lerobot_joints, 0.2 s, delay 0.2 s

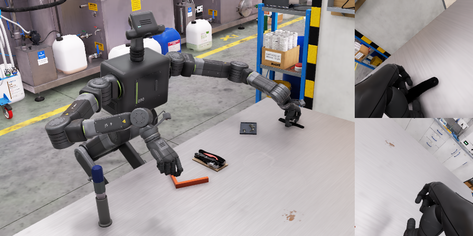R joints 90 64 -70 106 64 -74 43, 560 -315 132, 0 0 -100, 100 -1 0, 21, tips 17 22 107, 16 73 108, 7 44 74, -10 40 66, -21 39 59. L joints 76 54 -69 74 42 -99 106, 559 507 -3, 0 0 -100, 0 -100 0, 20, tips 17 -22 107, 17 -72 108, 6 -43 74, -10 -40 66, -21 -39 59. Torso joints 178. Base. Camera 1511 -1185 973, -65 63 -44, 71 70 -5
{"right_j1.pos": 89.6, "right_j2.pos": 64.2, "right_j3.pos": -70.0, "right_j4.pos": 106.5, "right_j5.pos": 63.8, "right_j6.pos": -73.7, "right_j7.pos": 43.1, "right_grip.pos": 22, "right_thumb_x.pos": 16.6, "right_thumb_y.pos": 21.9, "right_thumb_z.pos": 106.5, "right_index_x.pos": 16.5, "right_index_y.pos": 72.5, "right_index_z.pos": 108.1, "right_middle_x.pos": 6.5, "right_middle_y.pos": 43.6, "right_middle_z.pos": 74.2, "right_ring_x.pos": -9.6, "right_ring_y.pos": 40.2, "right_ring_z.pos": 66.1, "right_little_x.pos": -21.4, "right_little_y.pos": 39.5, "right_little_z.pos": 59.2, "left_j1.pos": 76.2, "left_j2.pos": 54.3, "left_j3.pos": -69.4, "left_j4.pos": 74.4, "left_j5.pos": 41.7, "left_j6.pos": -98.7, "left_j7.pos": 106.1, "left_grip.pos": 21, "left_thumb_x.pos": 16.7, "left_thumb_y.pos": -22.1, "left_thumb_z.pos": 106.6, "left_index_x.pos": 16.6, "left_index_y.pos": -71.7, "left_index_z.pos": 107.7, "left_middle_x.pos": 5.7, "left_middle_y.pos": -43.3, "left_middle_z.pos": 74.4, "left_ring_x.pos": -10.3, "left_ring_y.pos": -40.4, "left_ring_z.pos": 66.2, "left_little_x.pos": -21.1, "left_little_y.pos": -38.9, "left_little_z.pos": 59.4, "t1.pos": 177.7, "forward.pos": 0.0, "left.pos": 0.0, "turn_left.pos": 0.0}

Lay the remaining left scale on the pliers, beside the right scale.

{"right_j1.pos": 89.6, "right_j2.pos": 64.2, "right_j3.pos": -70.0, "right_j4.pos": 106.5, "right_j5.pos": 63.8, "right_j6.pos": -73.7, "right_j7.pos": 43.1, "right_grip.pos": 22, "right_thumb_x.pos": 16.7, "right_thumb_y.pos": 21.7, "right_thumb_z.pos": 107.2, "right_index_x.pos": 16.3, "right_index_y.pos": 72.5, "right_index_z.pos": 108.1, "right_middle_x.pos": 6.5, "right_middle_y.pos": 43.6, "right_middle_z.pos": 74.3, "right_ring_x.pos": -9.6, "right_ring_y.pos": 40.2, "right_ring_z.pos": 66.2, "right_little_x.pos": -21.4, "right_little_y.pos": 39.5, "right_little_z.pos": 59.2, "left_j1.pos": 76.2, "left_j2.pos": 54.3, "left_j3.pos": -69.4, "left_j4.pos": 74.5, "left_j5.pos": 41.7, "left_j6.pos": -98.7, "left_j7.pos": 106.1, "left_grip.pos": 14, "left_thumb_x.pos": 17.7, "left_thumb_y.pos": -27.1, "left_thumb_z.pos": 106.6, "left_index_x.pos": 17.6, "left_index_y.pos": -66.8, "left_index_z.pos": 107.7, "left_middle_x.pos": 5.7, "left_middle_y.pos": -43.3, "left_middle_z.pos": 74.5, "left_ring_x.pos": -10.3, "left_ring_y.pos": -40.4, "left_ring_z.pos": 65.5, "left_little_x.pos": -20.8, "left_little_y.pos": -38.8, "left_little_z.pos": 58.9, "t1.pos": 177.7, "forward.pos": 0.0, "left.pos": -0.2, "turn_left.pos": 0.0}
